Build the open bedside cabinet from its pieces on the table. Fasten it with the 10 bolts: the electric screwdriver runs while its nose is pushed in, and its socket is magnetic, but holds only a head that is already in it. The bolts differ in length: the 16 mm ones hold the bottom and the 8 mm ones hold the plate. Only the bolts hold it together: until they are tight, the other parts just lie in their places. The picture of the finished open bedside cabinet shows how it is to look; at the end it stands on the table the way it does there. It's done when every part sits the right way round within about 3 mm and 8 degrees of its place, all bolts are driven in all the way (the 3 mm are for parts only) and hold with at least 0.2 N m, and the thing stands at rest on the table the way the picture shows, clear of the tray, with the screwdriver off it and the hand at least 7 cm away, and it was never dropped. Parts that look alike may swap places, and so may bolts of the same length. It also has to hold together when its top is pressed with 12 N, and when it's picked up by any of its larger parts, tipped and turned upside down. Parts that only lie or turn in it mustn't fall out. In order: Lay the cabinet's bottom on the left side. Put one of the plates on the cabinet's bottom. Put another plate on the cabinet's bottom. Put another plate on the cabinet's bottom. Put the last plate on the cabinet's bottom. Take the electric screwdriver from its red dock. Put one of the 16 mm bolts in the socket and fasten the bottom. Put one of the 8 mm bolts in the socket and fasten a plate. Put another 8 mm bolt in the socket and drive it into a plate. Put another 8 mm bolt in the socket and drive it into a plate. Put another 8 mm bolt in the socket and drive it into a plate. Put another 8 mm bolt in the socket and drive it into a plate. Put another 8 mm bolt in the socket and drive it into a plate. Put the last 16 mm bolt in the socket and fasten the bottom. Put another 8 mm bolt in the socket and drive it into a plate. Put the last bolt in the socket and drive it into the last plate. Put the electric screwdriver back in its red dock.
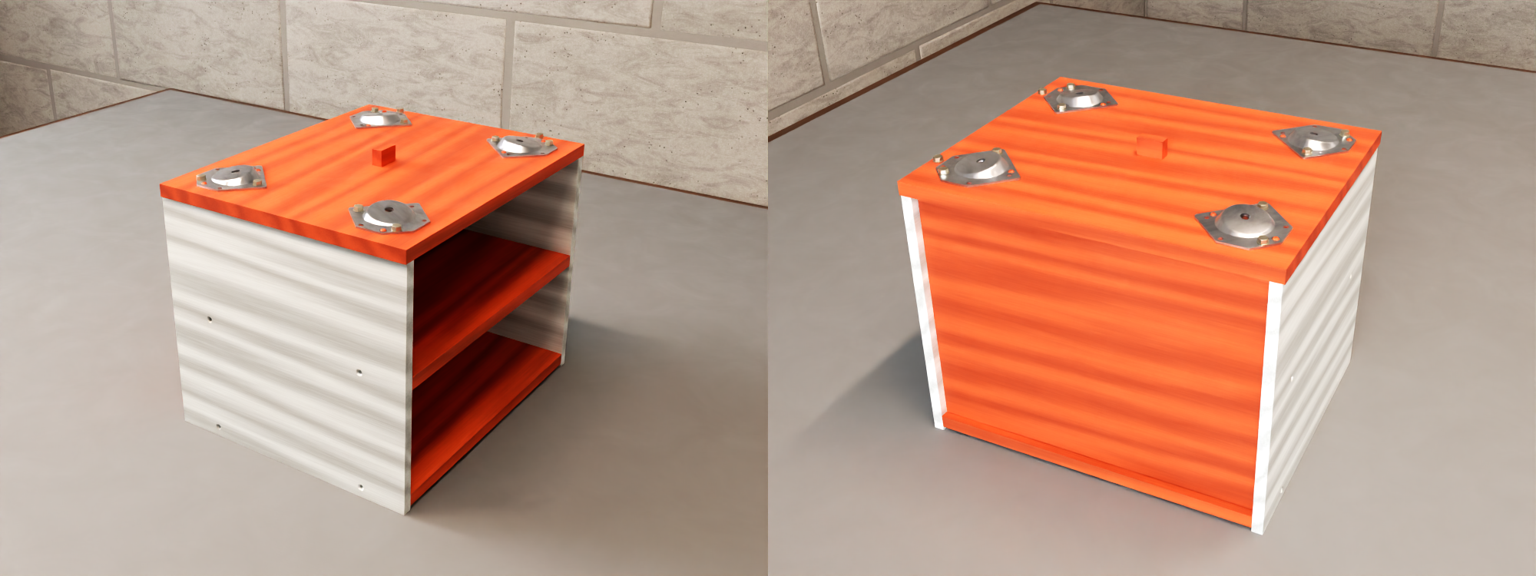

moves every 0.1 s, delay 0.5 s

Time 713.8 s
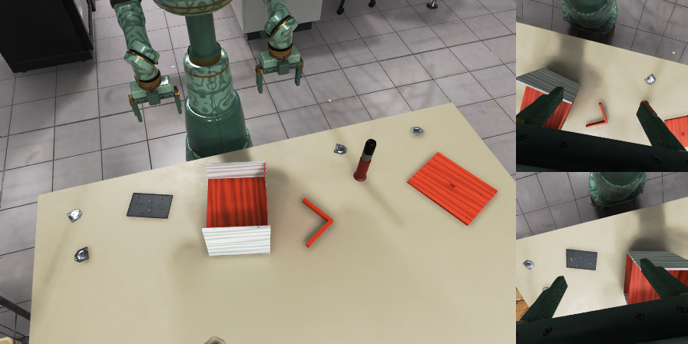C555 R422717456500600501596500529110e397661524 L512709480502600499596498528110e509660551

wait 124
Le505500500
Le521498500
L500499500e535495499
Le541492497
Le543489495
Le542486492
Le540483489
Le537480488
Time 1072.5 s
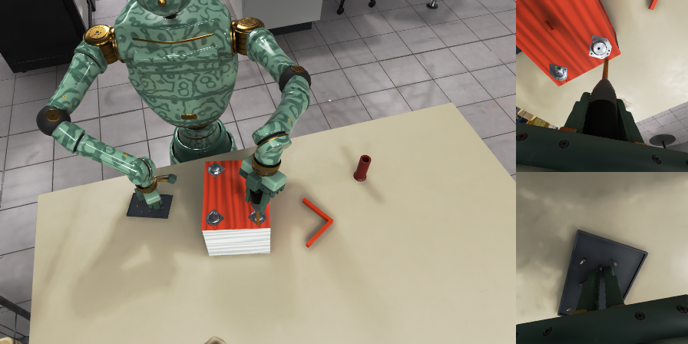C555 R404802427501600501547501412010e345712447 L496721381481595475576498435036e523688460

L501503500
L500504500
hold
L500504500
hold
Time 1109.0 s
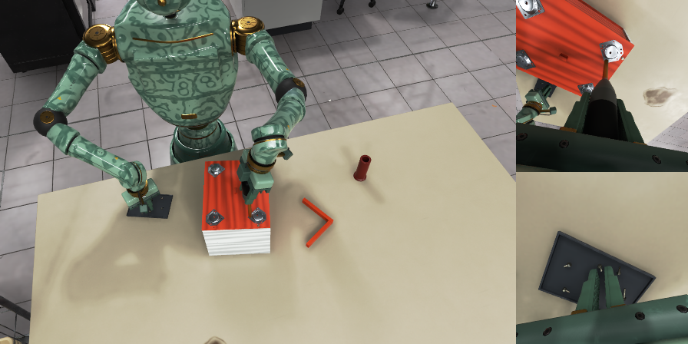C555 R398802423501600499420500440010e338718451 L490722389471595488534499406036e521698458

hold
hold
L500504500
R500499500
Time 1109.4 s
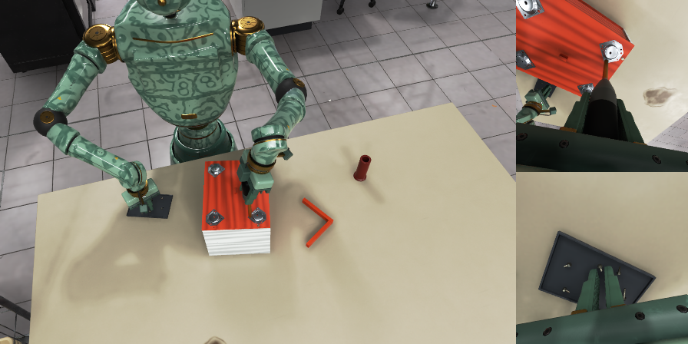C555 R398802423501600499420500440010e338718451 L490723389471595488534499406036e521698458

L500505500
R501500500
hold
hold
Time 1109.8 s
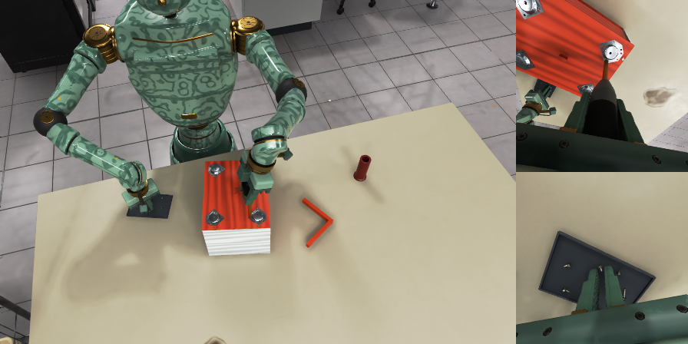C555 R398802423501600499420500440010e338718451 L490723389471595488534499406036e521698458

hold
hold
L500505500
hold
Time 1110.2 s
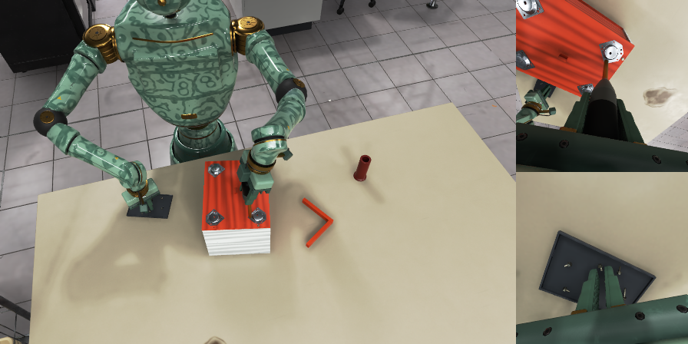C555 R398802423500600499420500440010e339718451 L490723389471595488534499406036e521698458

hold
hold
hold
hold
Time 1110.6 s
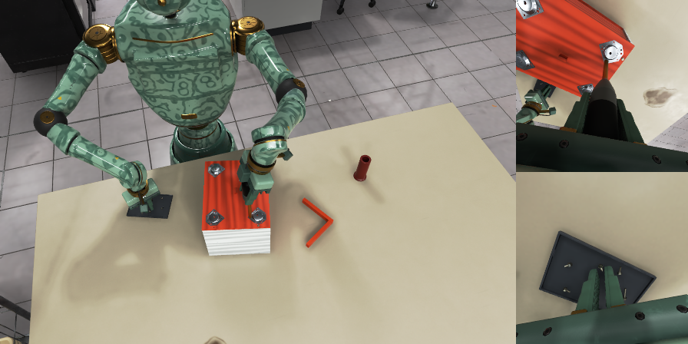C555 R398802423500600499420500440010e339718451 L490723389471595488534499406036e521698458

hold
hold
hold
hold
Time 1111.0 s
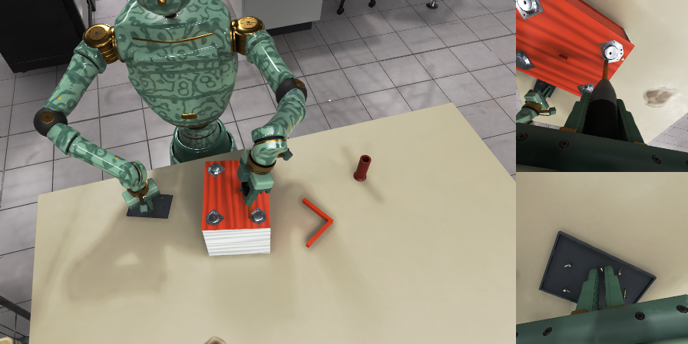C555 R398802423500600499420500440010e339718451 L490723389470595488534499406036e521698458

hold
R500499499
hold
hold
R500501500
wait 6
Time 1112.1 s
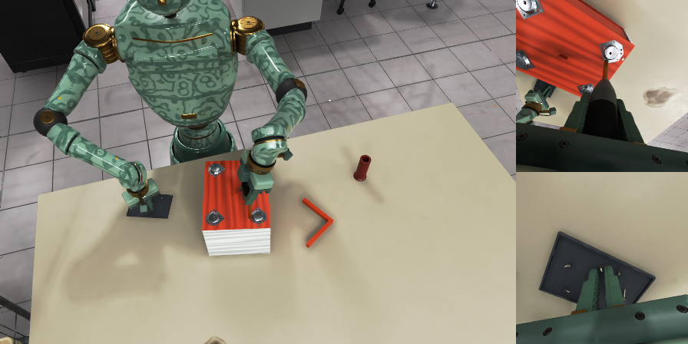C555 R398802423500600499420500440010e339718451 L490723389470595488534499406036e521698458

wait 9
R501500500500500500497
hold
R500500500500500500497
hold
hold
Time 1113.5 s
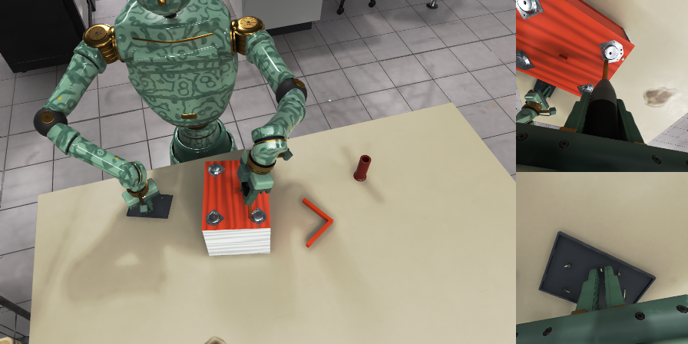C555 R398802423500600499420500440010e339718451 L490723389470595488534499406036e521698458

hold
hold
R500500499500500500505
hold
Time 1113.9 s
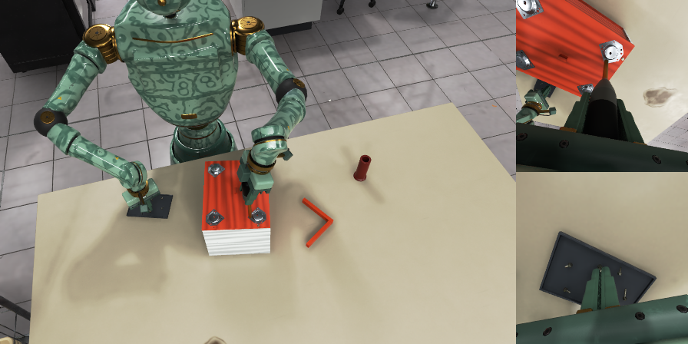C555 R398802423501600499420500440002e339718451 L490723389470595488534499406036e521698458

hold
hold
hold
hold
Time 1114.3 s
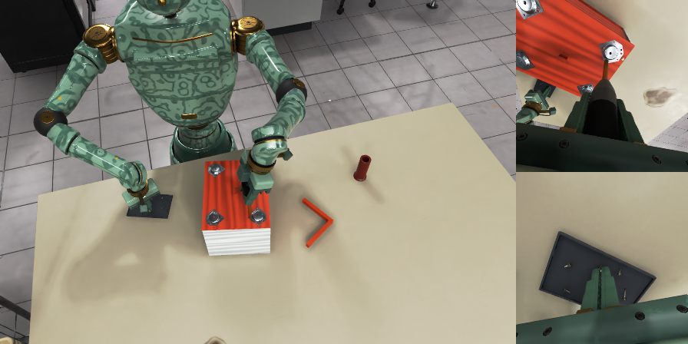C555 R398802423501600499420500440002e339718451 L490723389470595488534499406036e521698458

hold
hold
hold
hold
hold
hold
hold
L500505500
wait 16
L500506500
hold
hold
L500505500
hold
hold
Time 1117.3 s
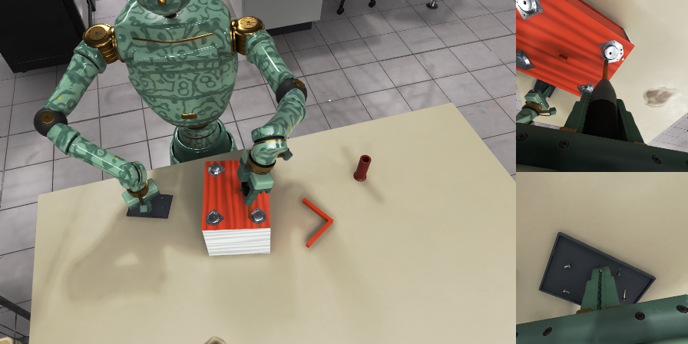C555 R398802423501600499420500440002e339718451 L490723389471595488534499406036e522698458

hold
hold
hold
hold
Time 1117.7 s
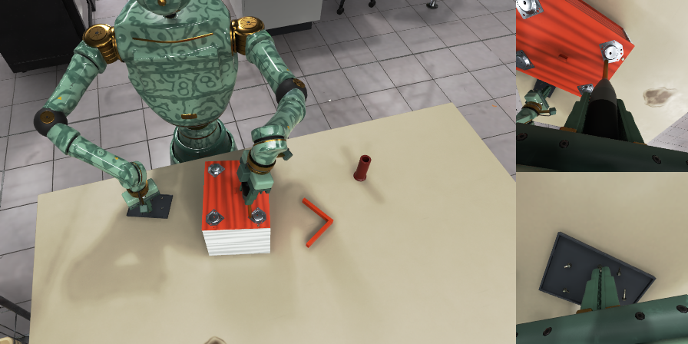C555 R398802423501600499420500440002e339718451 L490723389471595488534499406036e522698458

hold
hold
hold
hold
hold
hold
hold
hold
hold
hold
L500506500
hold
L500505500
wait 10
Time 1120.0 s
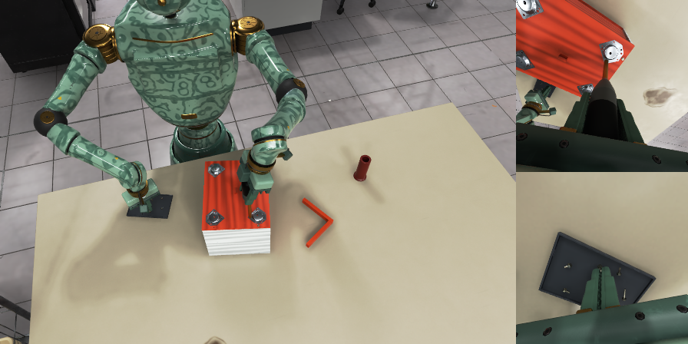C555 R398802423501600499420500440002e339718451 L490723389471595488534499406036e522698459

hold
hold
hold
hold
hold
hold
hold
hold
hold
hold
hold
L500506500
hold
L500505500
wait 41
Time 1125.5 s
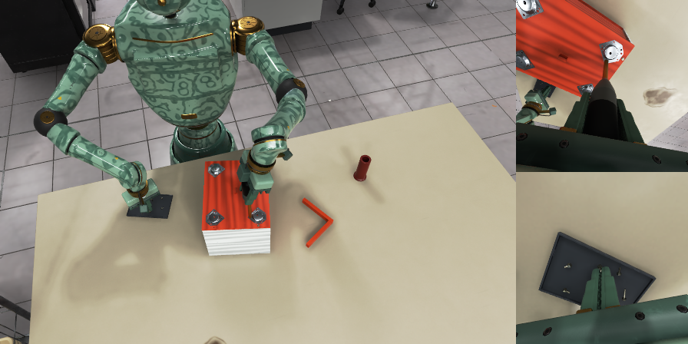C555 R398802423501600499420500440002e339718451 L490723389471595488534499406036e522698459

hold
hold
hold
hold
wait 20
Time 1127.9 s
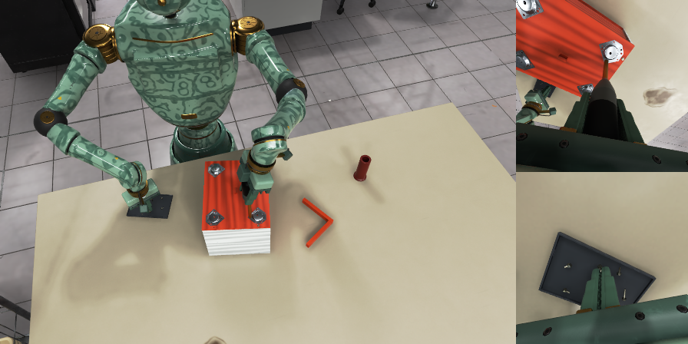C555 R398802423501600499420500440002e339718451 L490723389471595488534499406036e522698459

hold
hold
hold
hold
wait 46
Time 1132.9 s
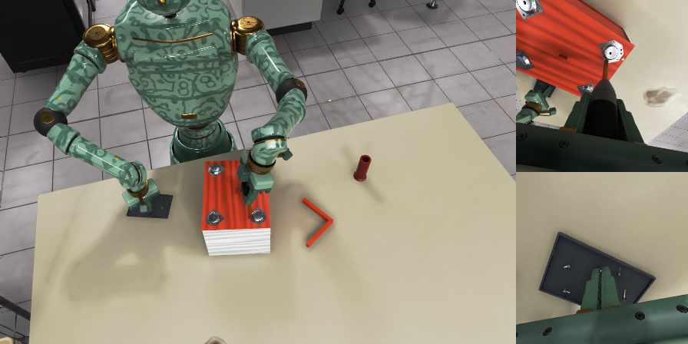C555 R398802423501600499420500440002e339718451 L490723389471595488534499406036e522698459

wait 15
L500504500
L500502501
L500500501
L500499501
L500499501
hold
hold
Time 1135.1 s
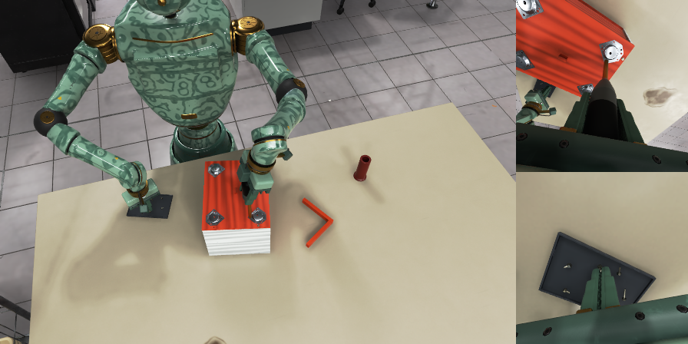C555 R398802423501600499420500440002e339718451 L490723389471595488534499406036e522698459

hold
hold
hold
hold
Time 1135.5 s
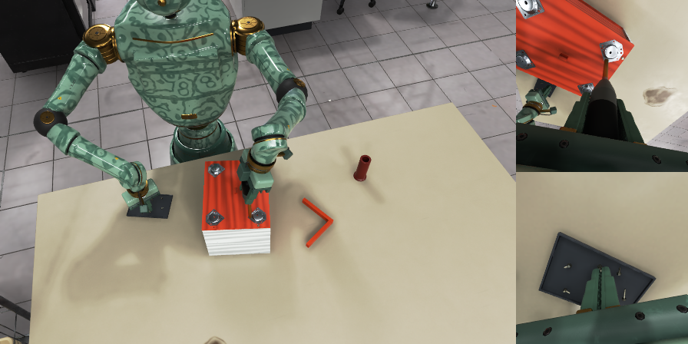C555 R398802423501600499420500440002e339718451 L490722389470595488534499406036e522698459

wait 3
L500503501
L500504501
hold
L500504501
hold
L500504501
L500504500
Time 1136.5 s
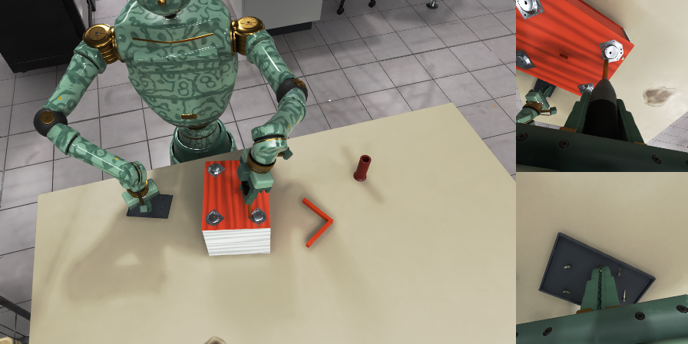C555 R398802423501600499420500440002e339718451 L490723389470595488534499406036e522698459

hold
L500504501
hold
hold
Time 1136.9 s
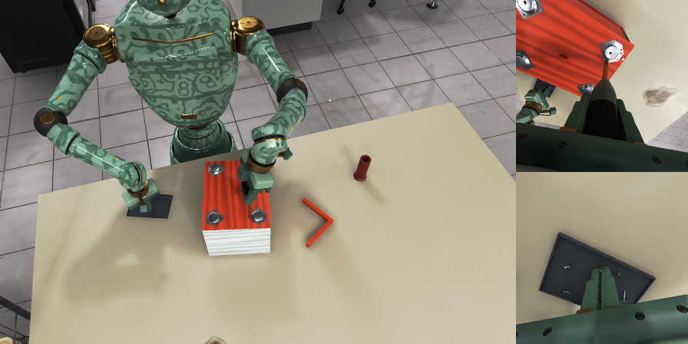C555 R398802423501600499420500440002e339718451 L490723389470595488534498406036e522699459

hold
hold
L500505500
hold
